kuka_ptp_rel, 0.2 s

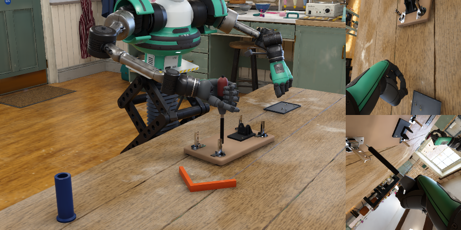R joints 85 59 -93 72 -1 32 -17, 709 -286 192, 98 16 -10, -18 96 -23, 0, tips 36 62 103, 20 36 70, 5 35 71, -9 31 68, -22 29 67. L joints 60 45 -57 108 52 -88 12, 496 172 91, -17 36 -92, -78 52 35, 0, tips 17 -43 106, 19 -51 107, 7 -45 63, -10 -43 56, -22 -42 51. Torso joints 228. Base. Camera 1612 -1289 594, -73 60 -31, 64 77 -1

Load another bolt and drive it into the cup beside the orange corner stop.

R: PTP_REL {A1 -1.20, A2 -0.70, A3 0.63, A4 -1.09, A5 0.47, A6 0.34, A7 -1.07}
L: PTP_REL {A1 1.44, A2 -0.92, A3 -0.72, A4 -3.13, A5 4.06, A6 -1.64, A7 -8.70}
L: GRIP(0.3)
